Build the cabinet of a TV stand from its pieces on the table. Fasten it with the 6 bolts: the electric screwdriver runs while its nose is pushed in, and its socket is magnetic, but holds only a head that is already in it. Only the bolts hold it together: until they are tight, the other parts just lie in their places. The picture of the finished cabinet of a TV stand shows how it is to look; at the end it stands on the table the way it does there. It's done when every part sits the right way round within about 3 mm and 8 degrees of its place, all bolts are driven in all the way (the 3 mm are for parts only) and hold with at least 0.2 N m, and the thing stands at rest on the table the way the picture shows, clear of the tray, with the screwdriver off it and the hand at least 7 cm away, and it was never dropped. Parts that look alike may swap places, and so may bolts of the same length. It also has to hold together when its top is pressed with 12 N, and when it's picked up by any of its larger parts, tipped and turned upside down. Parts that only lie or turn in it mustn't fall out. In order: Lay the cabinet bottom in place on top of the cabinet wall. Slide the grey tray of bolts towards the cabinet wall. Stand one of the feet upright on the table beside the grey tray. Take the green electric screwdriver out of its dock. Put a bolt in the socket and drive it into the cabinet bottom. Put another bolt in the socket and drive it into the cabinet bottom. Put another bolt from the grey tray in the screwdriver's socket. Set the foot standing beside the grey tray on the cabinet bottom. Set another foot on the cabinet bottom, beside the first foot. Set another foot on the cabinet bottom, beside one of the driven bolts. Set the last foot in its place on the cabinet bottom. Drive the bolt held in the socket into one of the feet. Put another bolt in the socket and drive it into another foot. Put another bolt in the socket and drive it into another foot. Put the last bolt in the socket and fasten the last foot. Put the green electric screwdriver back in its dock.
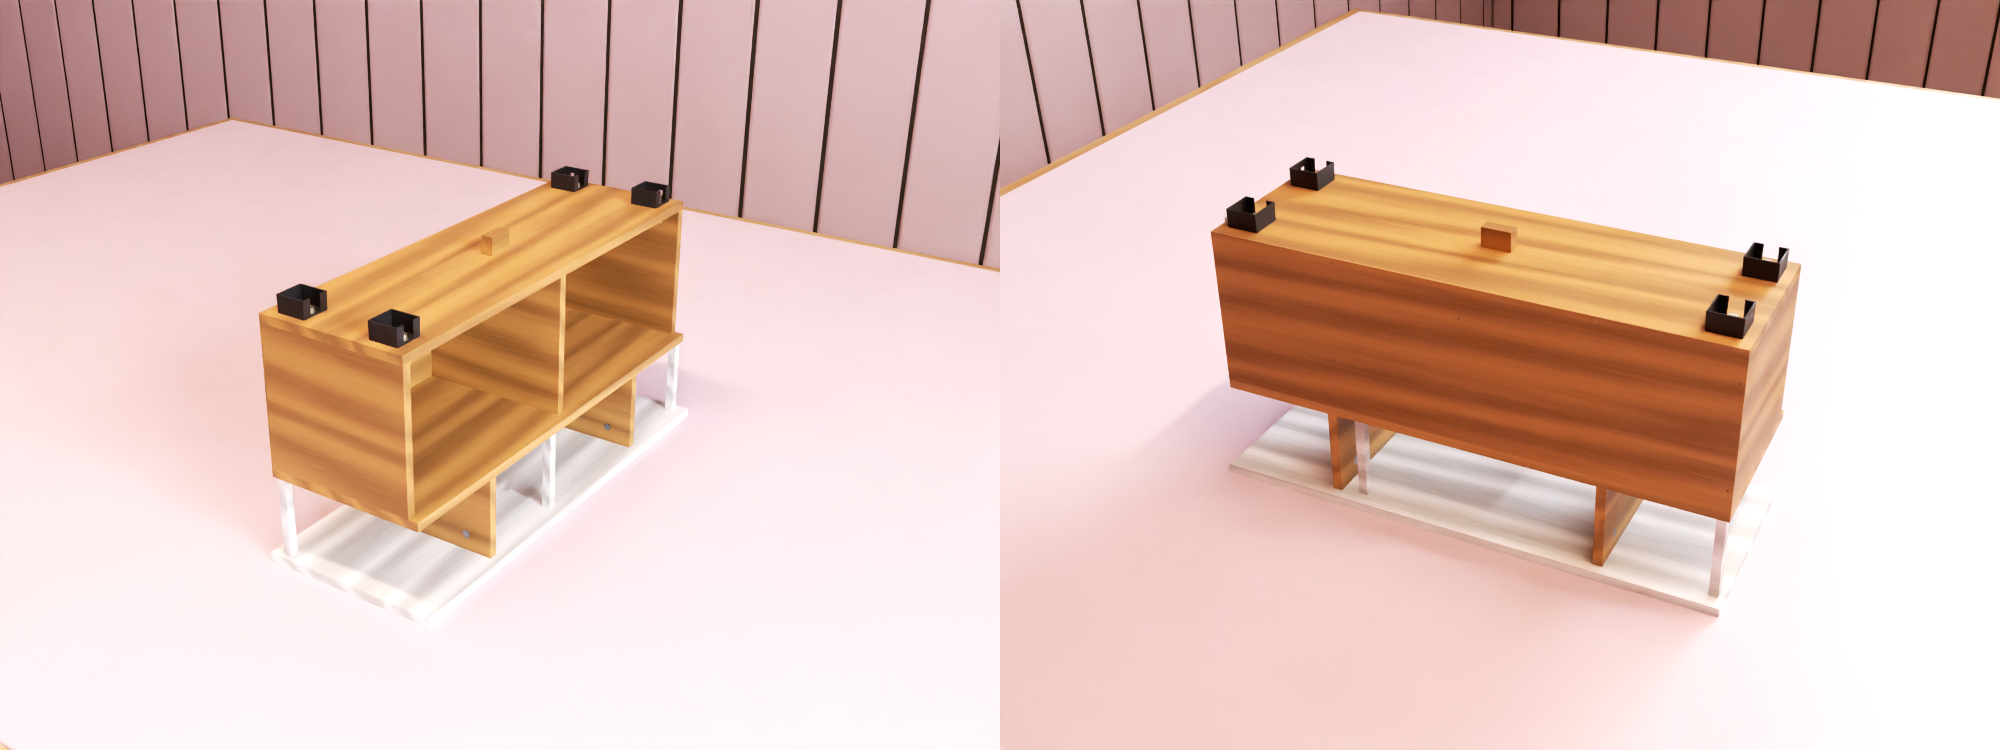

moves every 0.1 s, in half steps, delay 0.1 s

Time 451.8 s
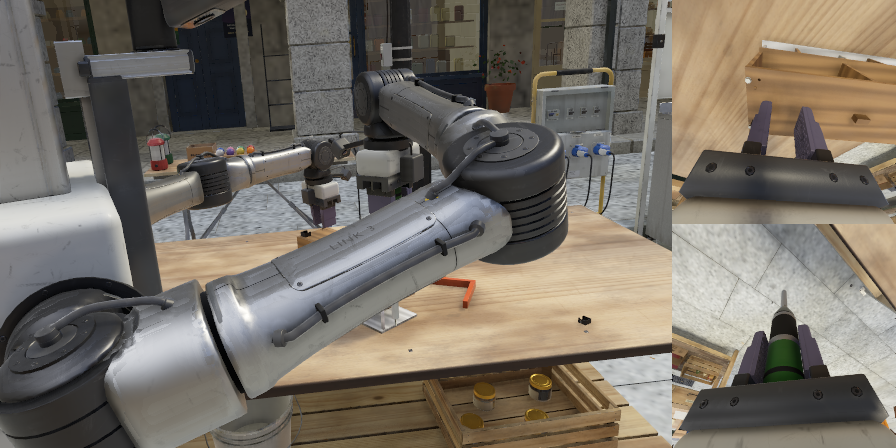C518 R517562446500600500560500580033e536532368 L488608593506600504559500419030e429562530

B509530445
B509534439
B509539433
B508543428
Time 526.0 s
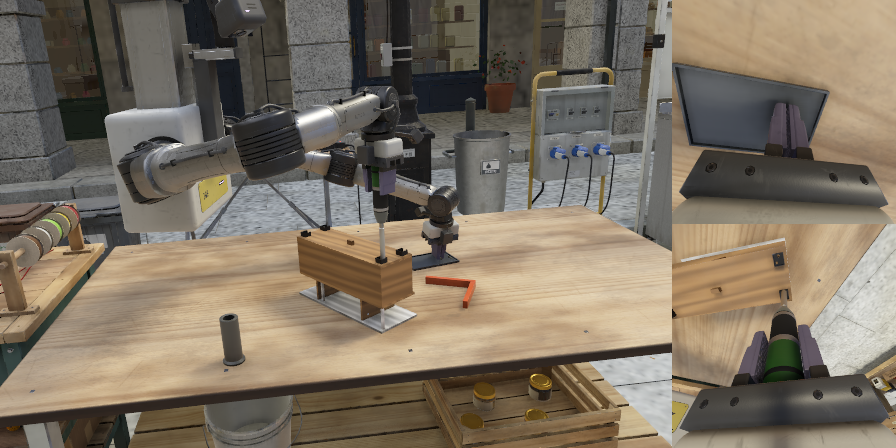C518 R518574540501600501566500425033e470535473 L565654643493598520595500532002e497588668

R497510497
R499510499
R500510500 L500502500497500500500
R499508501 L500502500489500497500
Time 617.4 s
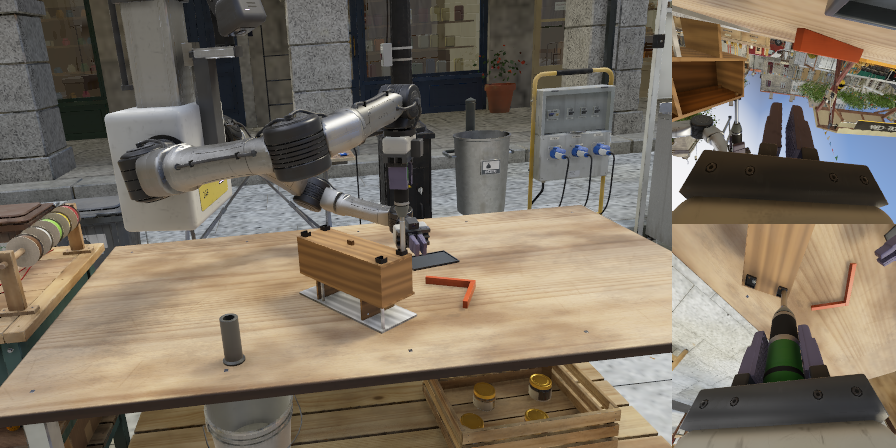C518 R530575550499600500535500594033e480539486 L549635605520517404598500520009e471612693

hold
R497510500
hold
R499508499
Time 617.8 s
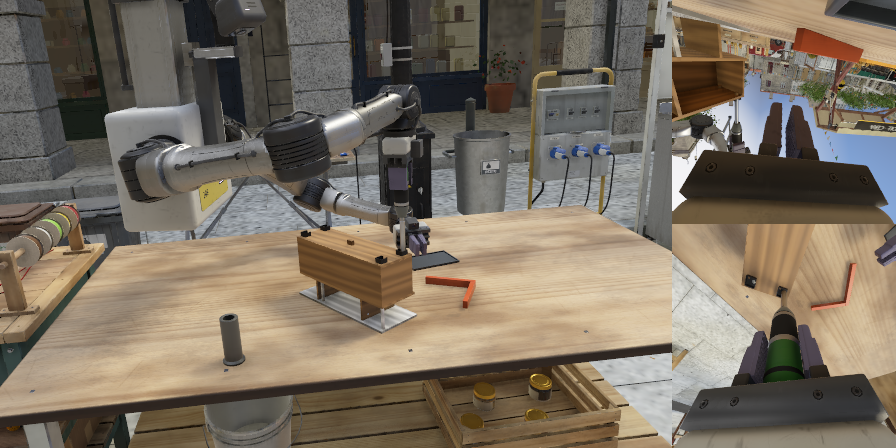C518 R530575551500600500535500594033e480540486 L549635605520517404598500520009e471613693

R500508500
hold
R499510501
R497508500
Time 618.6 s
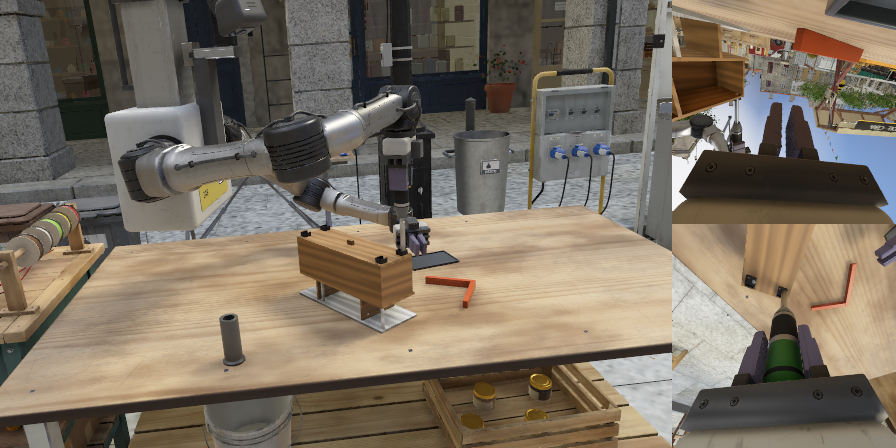C518 R530575550499600500535500594033e480540486 L549634605520517404598500520009e471613693

hold
hold
R499510499
hold
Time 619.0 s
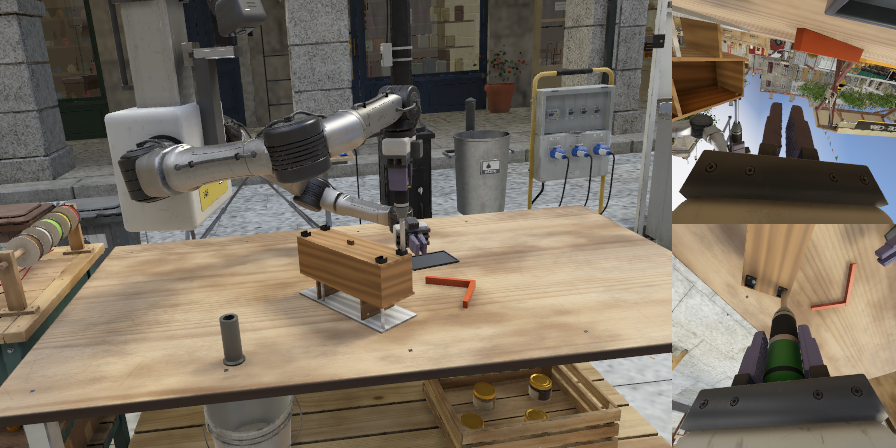C518 R530575550500600500535500594033e480540486 L549634605520517404598500520009e471613693

hold
hold
hold
hold
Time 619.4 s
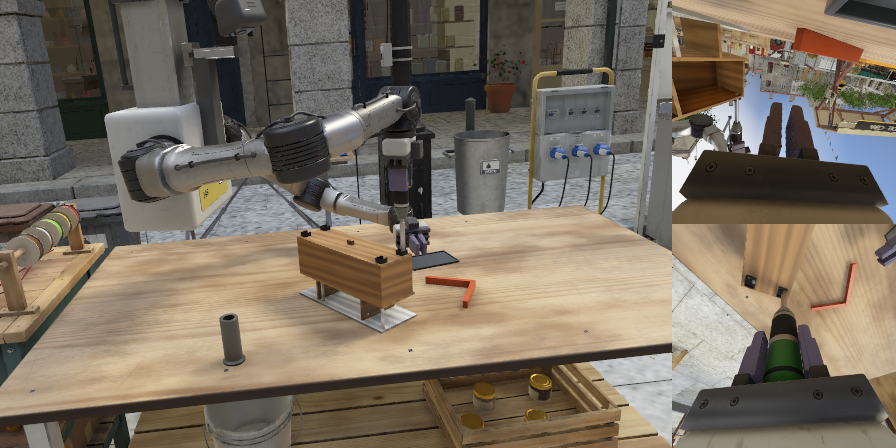C518 R530576550500600500535500594033e480540486 L549634605520517404598500520009e471613693

hold
R500510500
hold
hold
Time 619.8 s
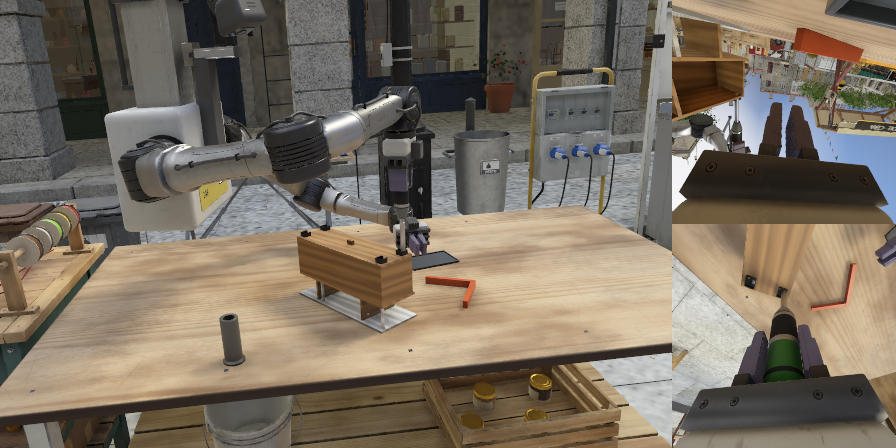C518 R530576550499600500535500594033e480540486 L549634605520517404598500520009e471613693

hold
hold
R499510499
hold
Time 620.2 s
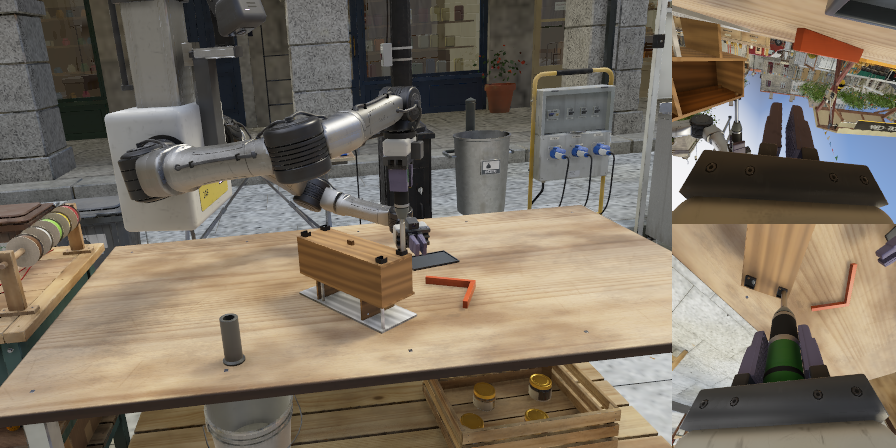C518 R530576550499600500535500594033e480540486 L549634605520517404598500520009e471613693

hold
hold
hold
hold
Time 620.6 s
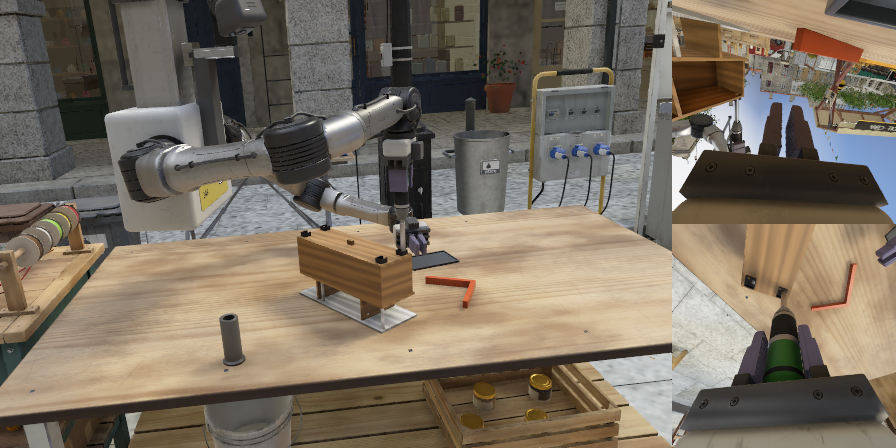C518 R530576550499600500535500594033e480540486 L549634605520517404598500520009e471613693

hold
hold
hold
hold
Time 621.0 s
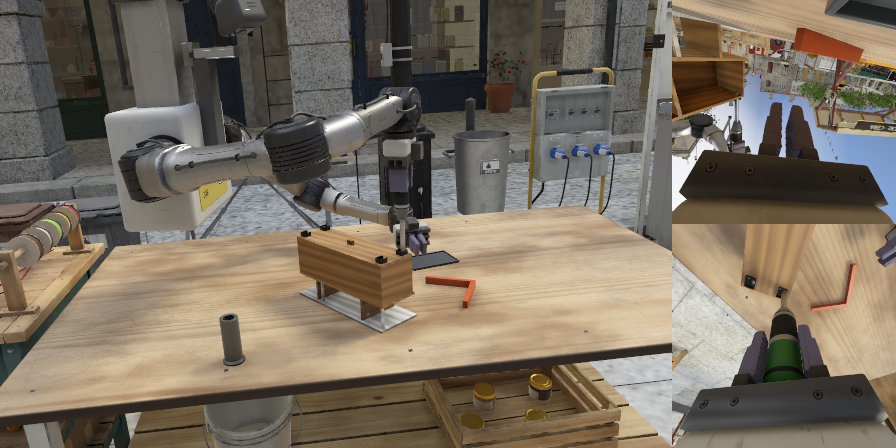C518 R530576550499600500534500594033e480540486 L549634605520517404598500520009e471613693

hold
hold
hold
hold
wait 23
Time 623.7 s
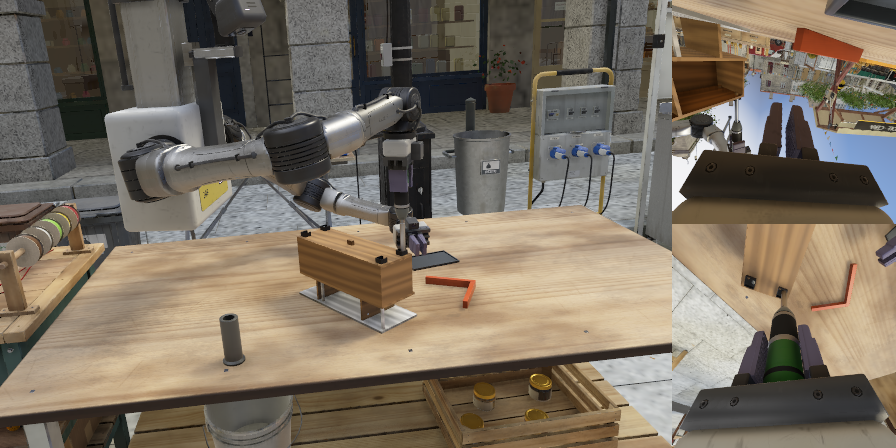C518 R530576550499600500535500594033e480540486 L549634605520517404598500520009e471612693

hold
hold
hold
hold
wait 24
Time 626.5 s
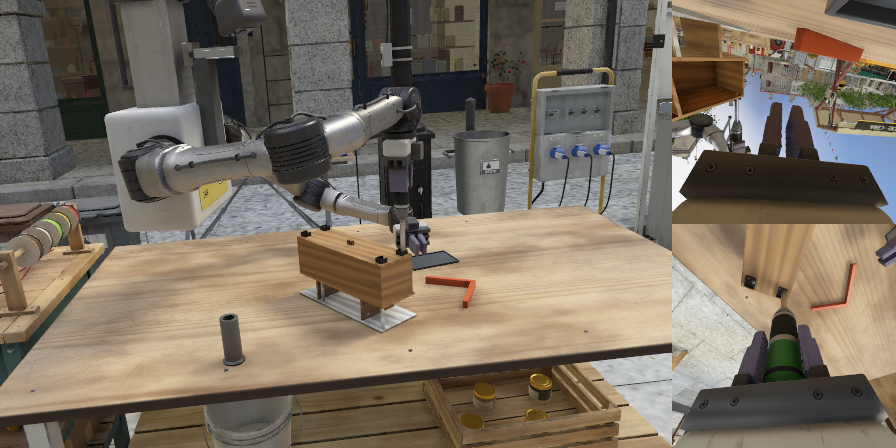C518 R530576550499600500535500594033e480540486 L549634605520517404598500520009e471612693

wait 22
L499498504503500500500
R499504501 L500496517513502501500
R500500500 L502492535527502504500
R501498501 L503486561547504509500
R500498500500502500500 L500480583561504511500
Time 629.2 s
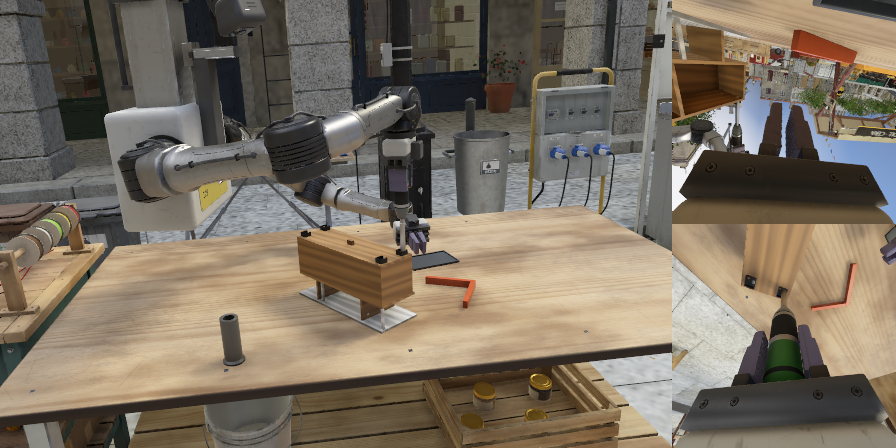C518 R530576550499600500535500594033e480540486 L549634608519527405598499519009e472607696

R494500494503500494500 L499476602570504511500
R487500488508500489500 L497474608572504511500
R475502479515500481500e463508443 L492472609572504511500
R468504472521500475500 L490470609572504511500
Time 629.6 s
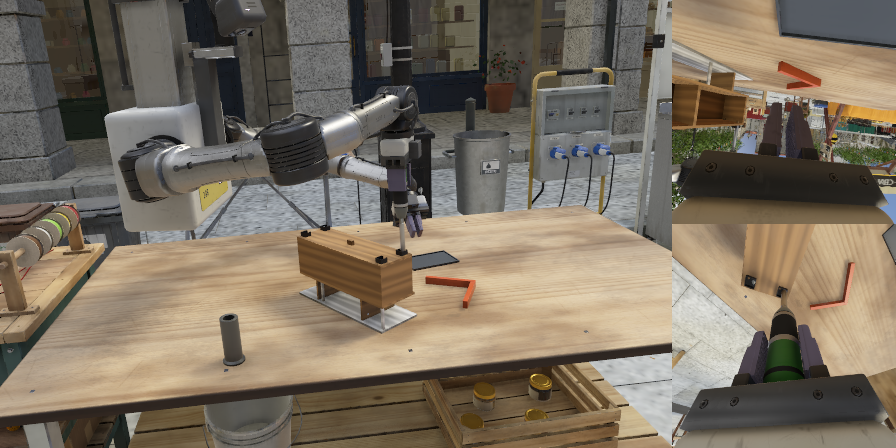C518 R529575549503600503535497594033e479541483 L548629628512568427599499516009e476585708

R463508470522500471500 L487468606568504510500e505426518
R463510470522500471500 L485468597560504507500
R468510475519500474500 L487474574544504506500
R478508482515500481500 L490484548528504505500
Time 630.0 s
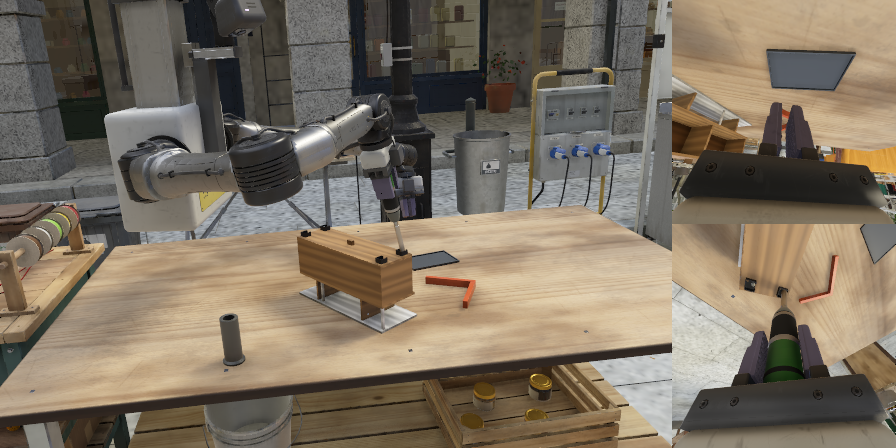C518 R522577543521596518532475592033e467545467 L545623650506594466599499514009e477569713

R490500490 L495492523516502504500
R497494497
R499488499
R499482499
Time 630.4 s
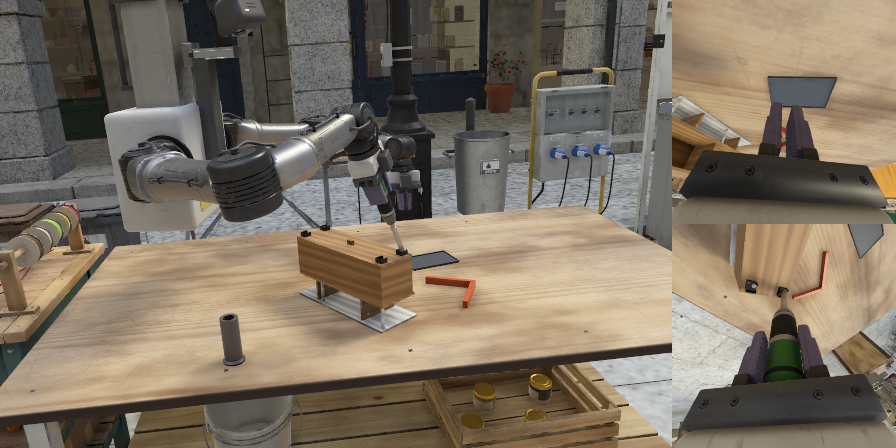C518 R518578541529592525529467590033e461547461 L543621657503598479599500513009e476566714

R498476496
R496472499501500499500
R490464507
R485460519
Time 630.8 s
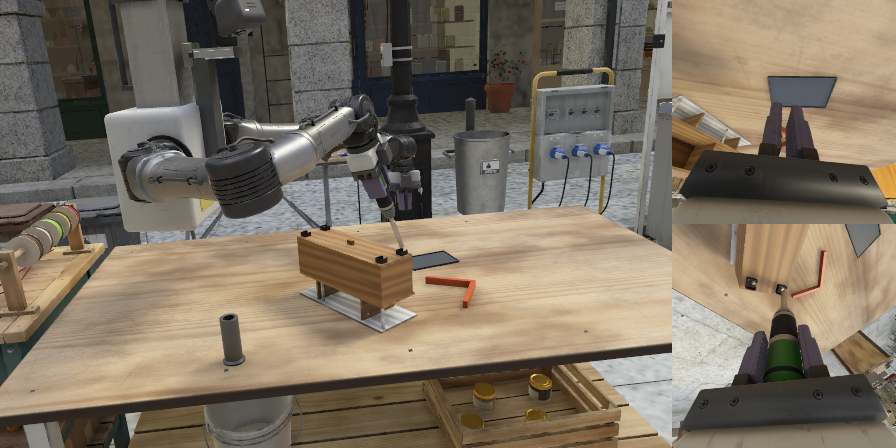C518 R518573540529592525529467590033e461546461 L543621656503598479599500513009e477566714

R486464520
R492472517
R497484509
hold
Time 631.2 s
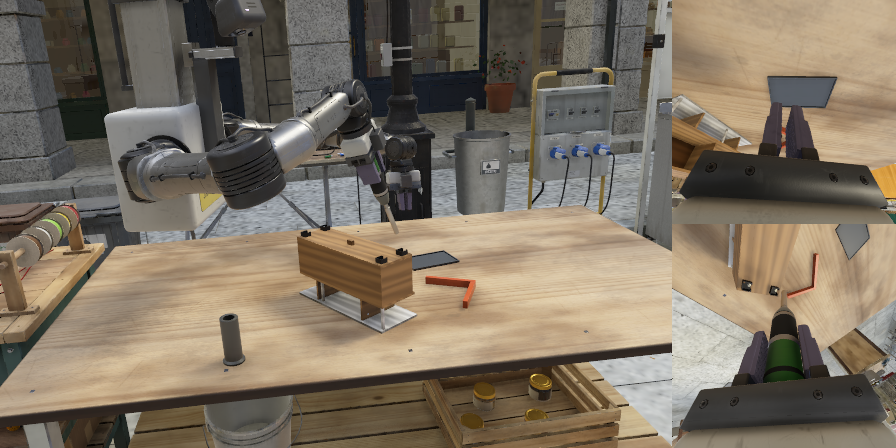C518 R515566544529592525529466590033e462542463 L543621656503598479599500513009e477566714

R500498500
hold
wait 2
B500500495
B500500486
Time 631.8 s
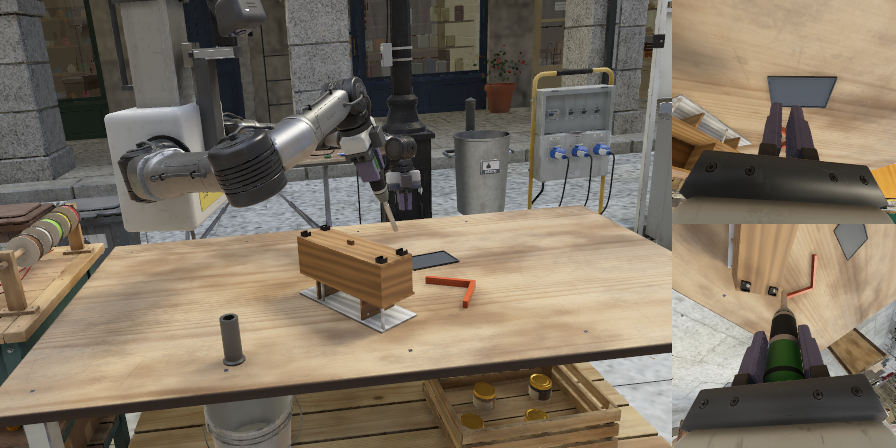C518 R515566544529592525529466589033e463542463 L544621656503598479599500513009e477566714

B500500475
B500499464
B500499453
B500500444
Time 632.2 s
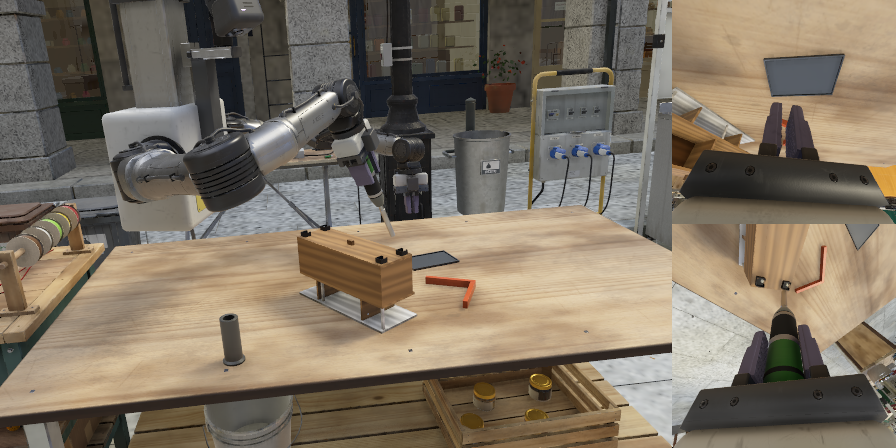C518 R511566535531592523536466587033e454542459 L548621644501598479600500504009e484566708

B500500436
B500499430
B501499425
B501499421
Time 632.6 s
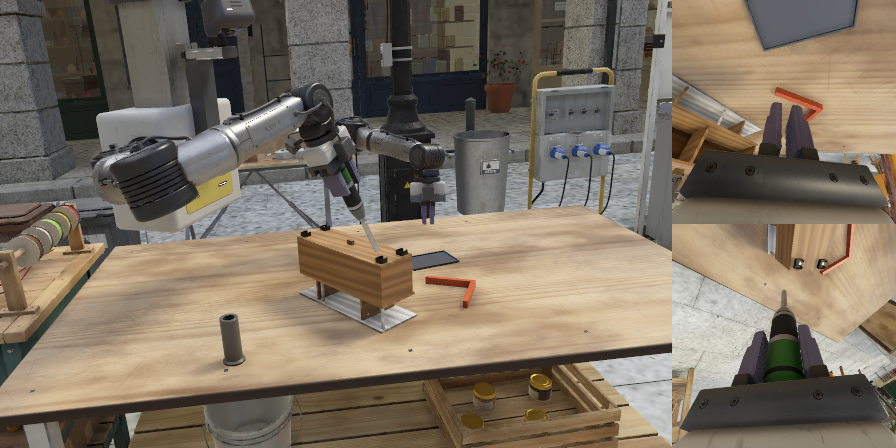C518 R498566514535592516552466578033e430542450 L556621614497598480599500485009e504566690

B500499418
B500499417
B501500418
R500498500 B501500420
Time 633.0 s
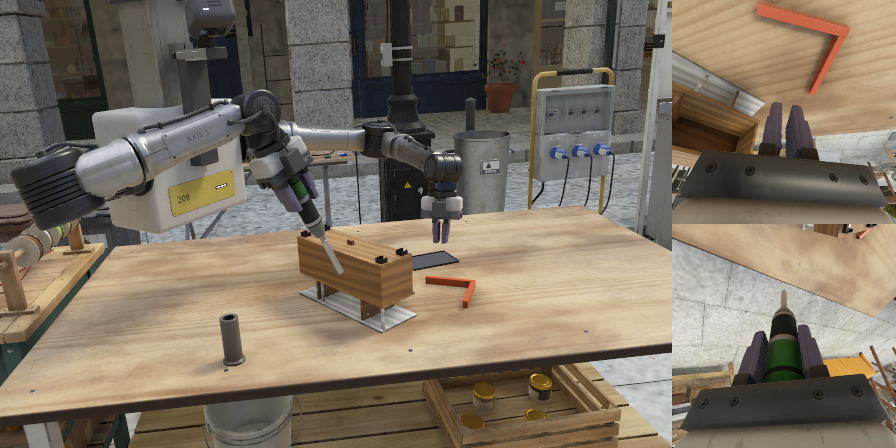C518 R477566491538592508569466564033e396542445 L557621575492598481593500462009e525566662

B500499424
B500499430
B500500437
B500500444
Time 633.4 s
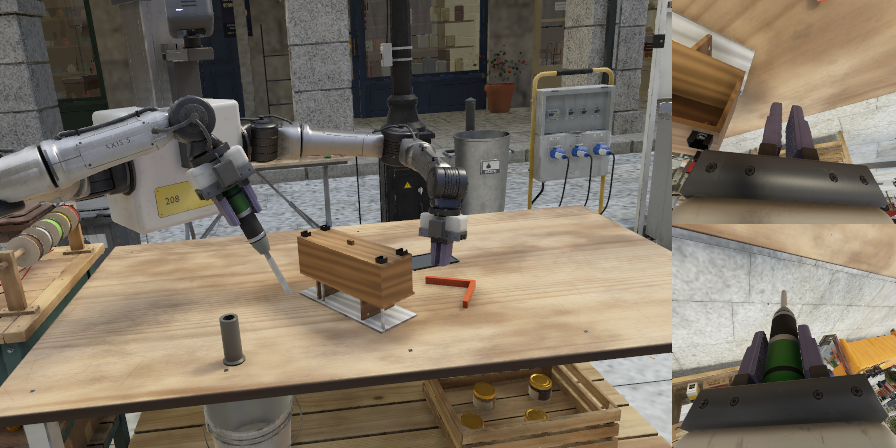C518 R454566475539592499581466548033e364542448 L550621540488598483582500443009e537566631

B501500454
B501500463
B500499474
B500500486
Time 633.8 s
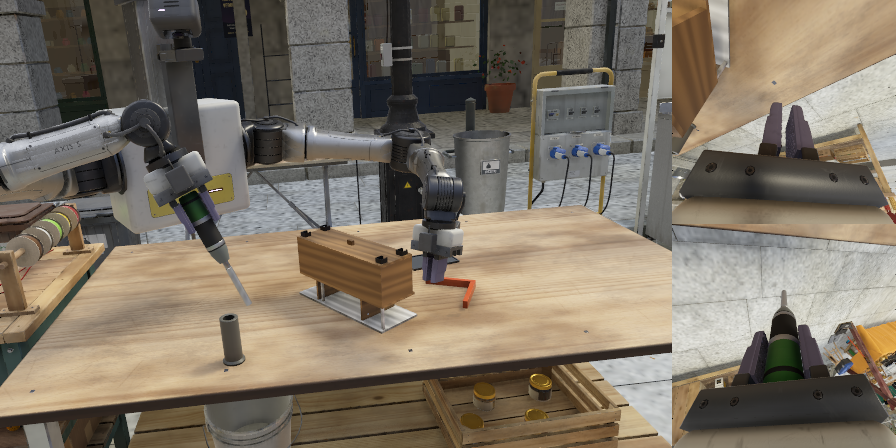C518 R440566468538592494587466537033e345542454 L543621520486598485575500433009e542566610

hold
hold
hold
hold
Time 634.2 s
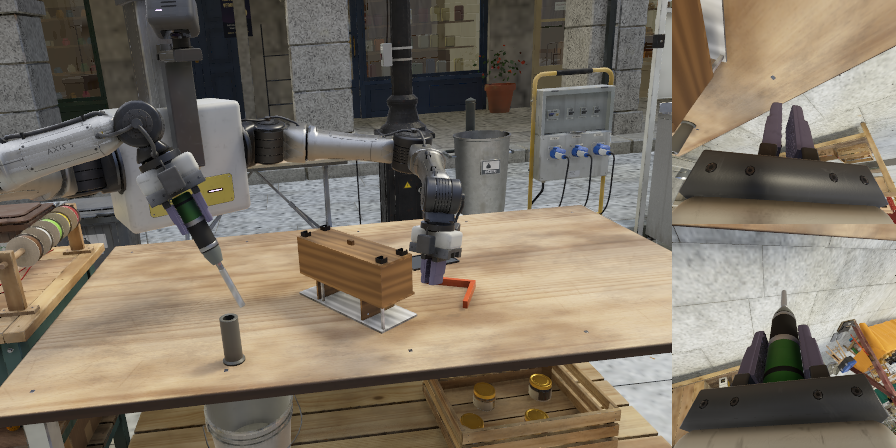C518 R438566468538592494587466536033e342542455 L542621519486598485574500432009e543566607

hold
hold
hold
hold
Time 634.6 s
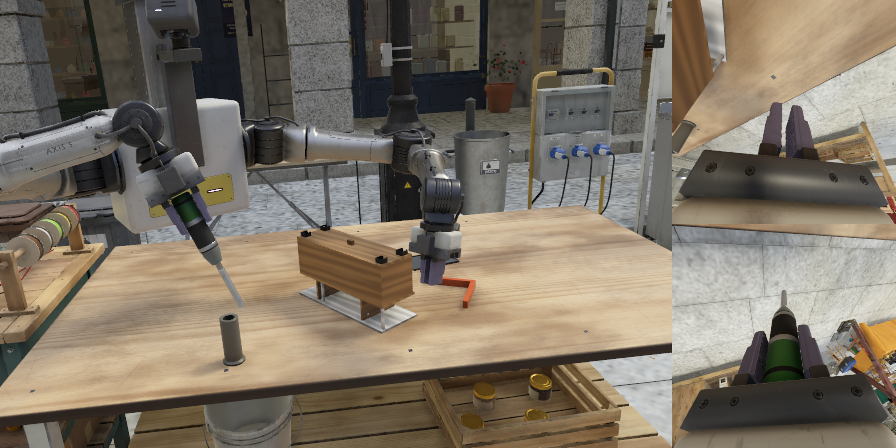C518 R438566468538592494587466536033e342542455 L542621519486598485574500432009e543566607

hold
hold
hold
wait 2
R499498507501500501500
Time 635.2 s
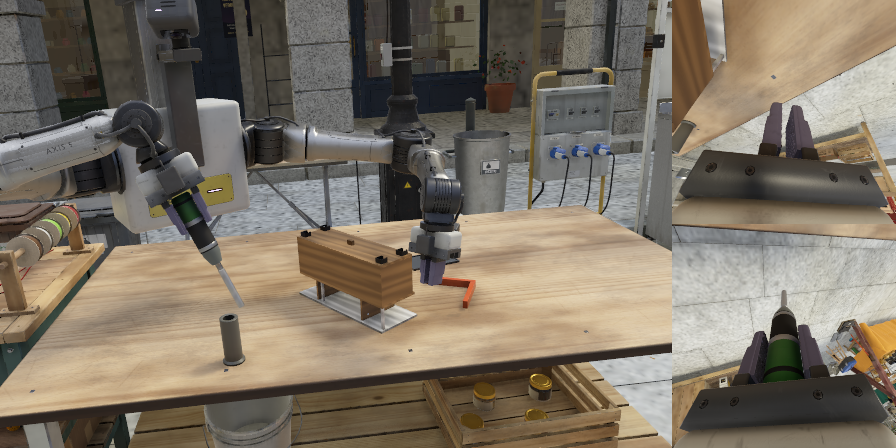C518 R438566468538592494587466536033e342542455 L542621518486598485574500432009e543566607

R498496523502500504500
R497496547502498510500
R497502572502498516500
R498510589503496520500
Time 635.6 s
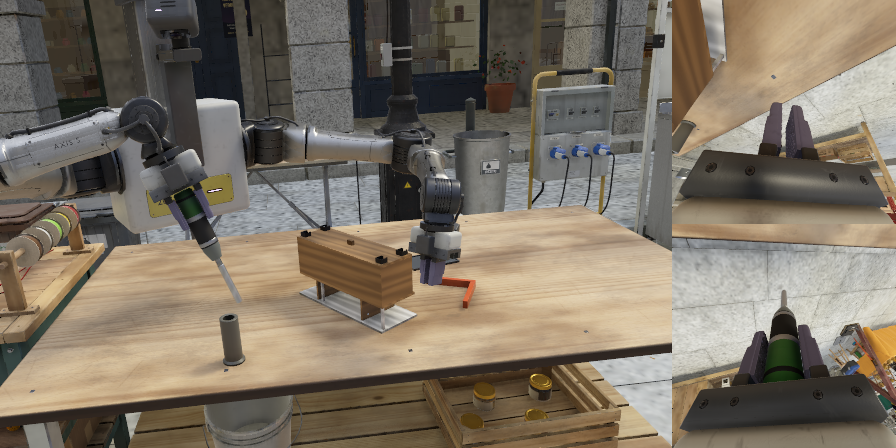C518 R437566474533594495589470536033e344541455 L542621518486598485574500432009e543566607

R496514596505496524500
R495518598505496527500e567474503
R497522599505494527500
R496530593503494525500
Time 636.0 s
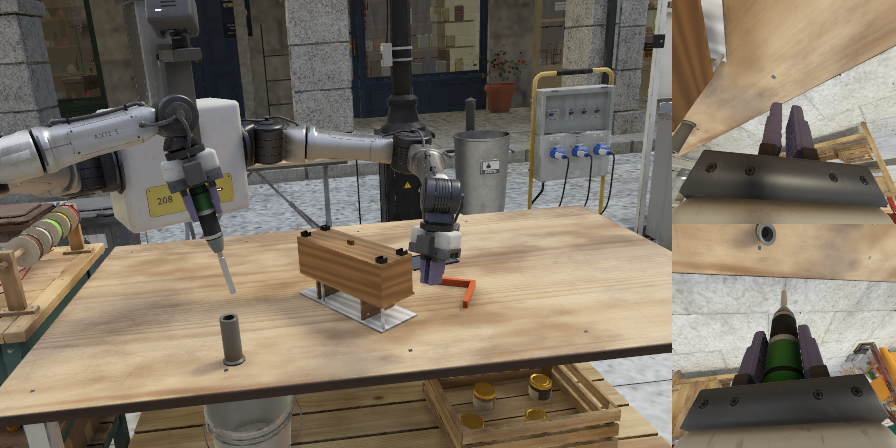C518 R436569494517599498592485537033e355536456 L542621518486598485574500432009e543566607

R495542586503494525500
R494554567503494520500e564508509
R495564540502496513500
R496562516
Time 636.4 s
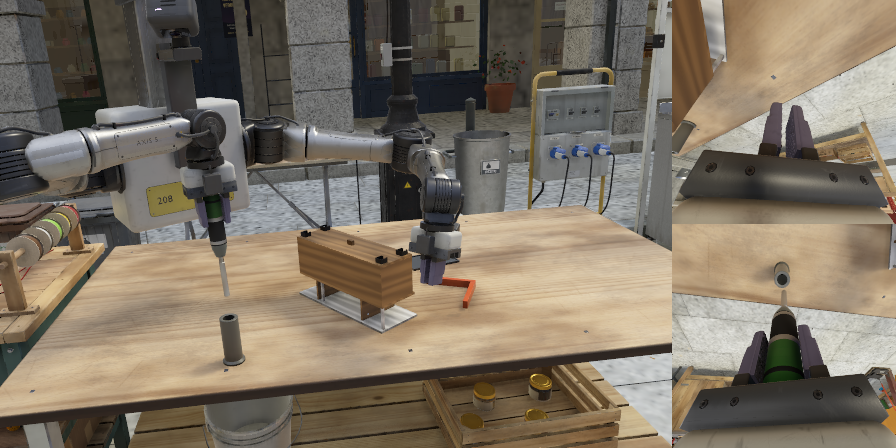C518 R435579511501600500591499541033e371535458 L542621519486598485574500432009e542566607

R499548504
R500530500
hold
hold
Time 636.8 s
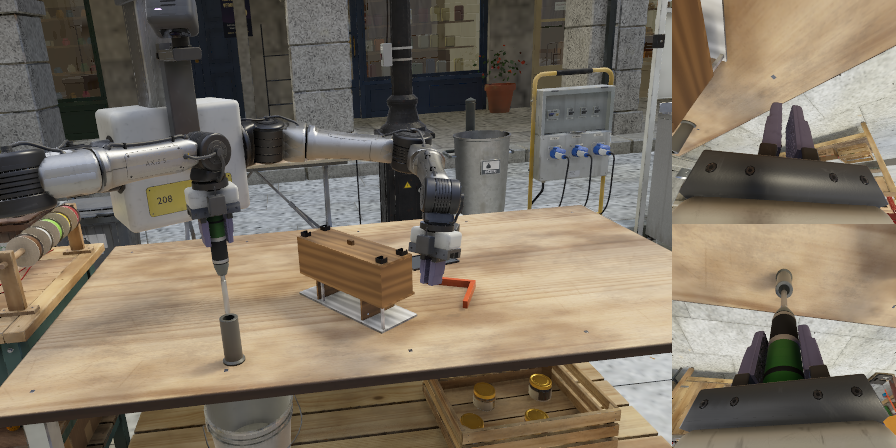C518 R435589512500600500591500542033e373541457 L542621518486598485574500432009e543566607

hold
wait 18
R500500500501500501500
R500504500
R500514500
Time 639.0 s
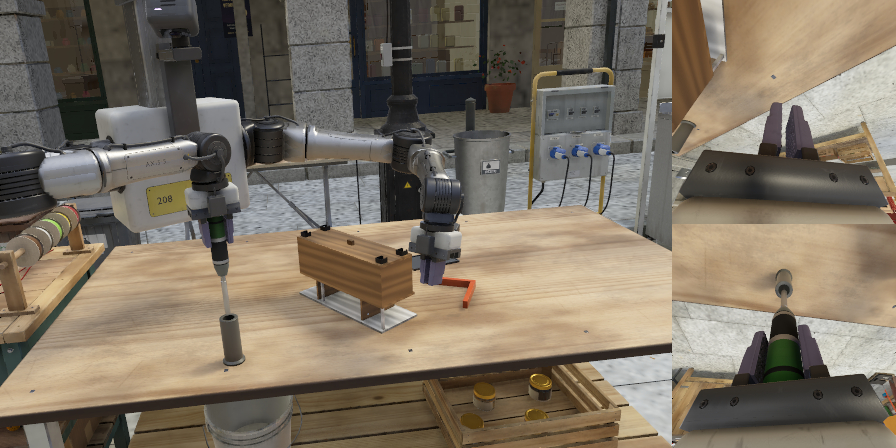C518 R435588512500600500591500541033e373542457 L542621518486598485574500432009e543566607

R500528500
R500540500
R500548500
R501552499e504528498
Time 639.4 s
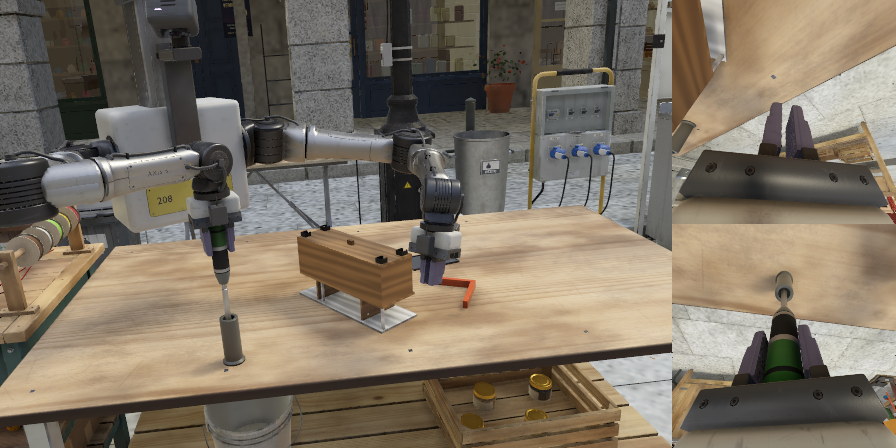C518 R435594512499600501591500541033e374545457 L542621518486598485574500432009e543566607

R501556499
R503556500
R501552501
R500544500
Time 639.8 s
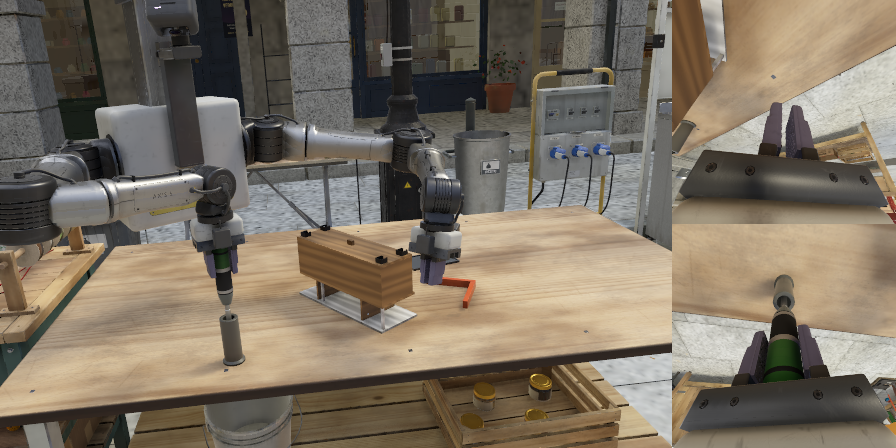C518 R435606512499600501591500541033e375552456 L542621518486598485574500432009e542566607

R499532499
R499522499
R500512500
R500508500500500500527
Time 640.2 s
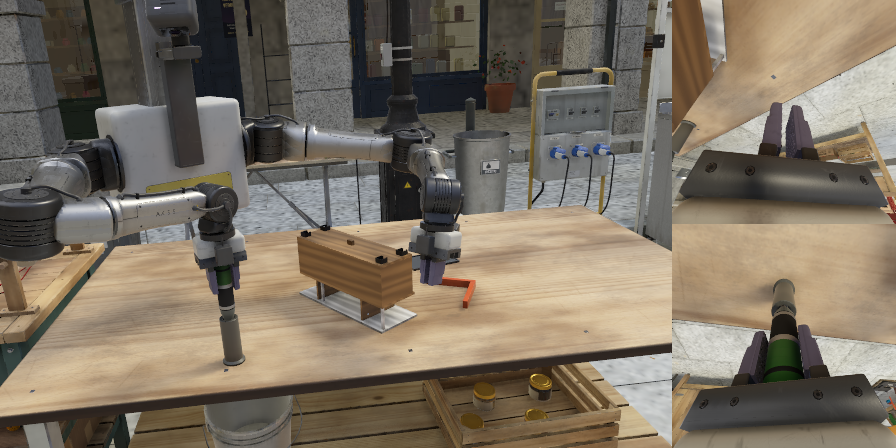C518 R435614512499600501591500541033e375558456 L542621518486598485574500432009e542566607

R500504500
hold
hold
hold
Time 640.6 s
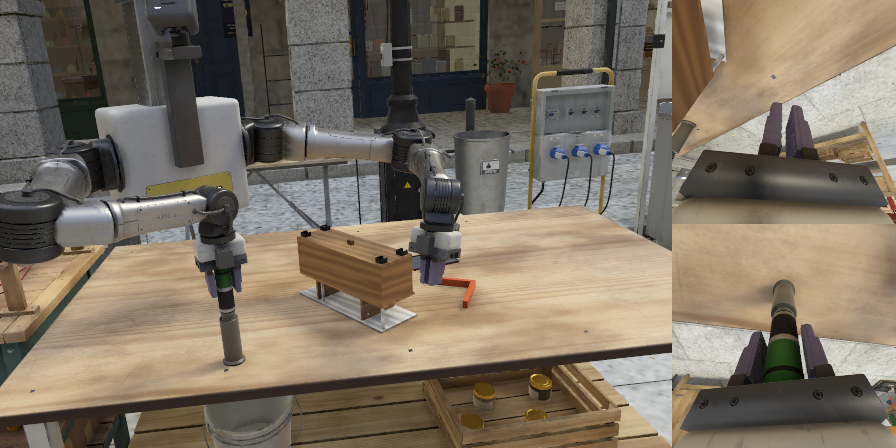C518 R435615512499600501591500541044e375558456 L542621518486598485574500432009e542566607

hold
hold
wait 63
L501500499
R500490500 L508500483
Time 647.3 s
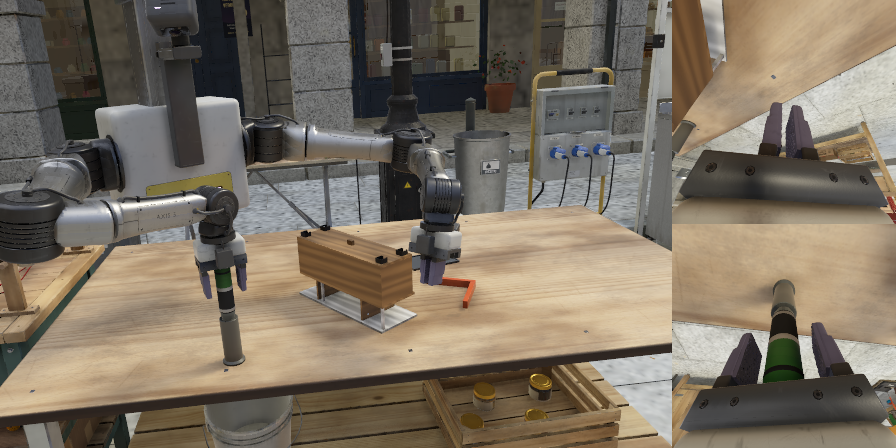C518 R435615512499600501591500541060e375558456 L542621518486598485574500432009e542566607

R499478501 L516500463
R500460500 L528500436
R501446499 L538500417
R501434499 L543500409
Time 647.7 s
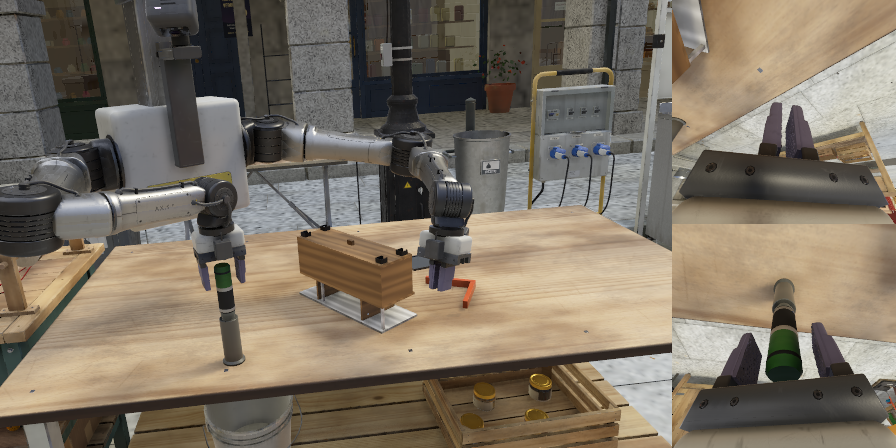C518 R435609512499600501591500541060e375556456 L546621509486598485574500432009e541567599

R500432500 L543500411
R500448500 L534500430
R500470500 L523500453
R499488501 L512500479
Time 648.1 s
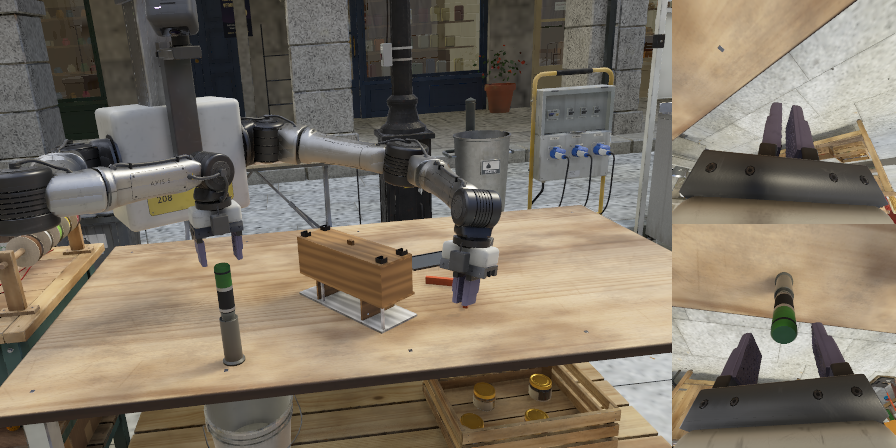C518 R435597512499600501591500541060e374548456 L554621493485598485574500432009e536568579

L506500494
hold
hold
hold
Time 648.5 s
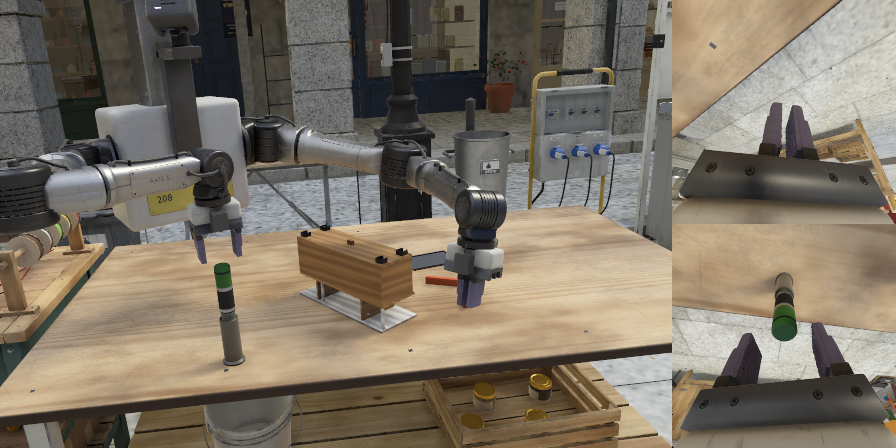C518 R435596512499600501591500541060e374547456 L556621491486598485574500432009e534568575

hold
hold
hold
hold
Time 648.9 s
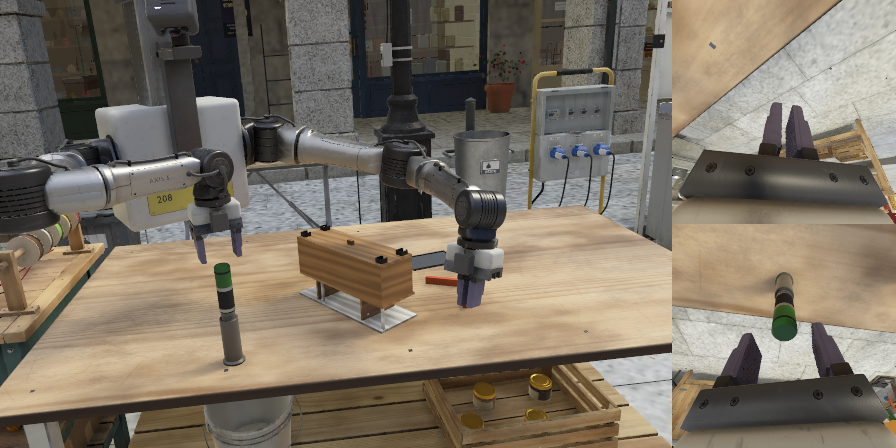C518 R435596512499600501591500541060e374547456 L556621491486598485574500432009e534568575

hold
hold
hold
hold
